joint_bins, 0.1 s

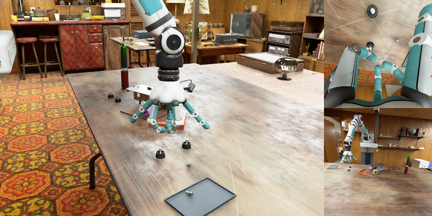R joints 18 47 103 -12 32 116, 543 -184 93, -6 -9 -99, -56 -82 11, 21, tips 0 -18 133, 111 -37 130, 11 15 133, -11 15 133, -113 -37 129. Torso joints 755. Base. Camera 230 -858 437, 38 86 -35, 92 -40 0

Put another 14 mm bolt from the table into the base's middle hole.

134 134 124 137 125 147 34 128 128 128 128 128 128 128 128 128 128 128 128 128 128 128 128 128 128 128
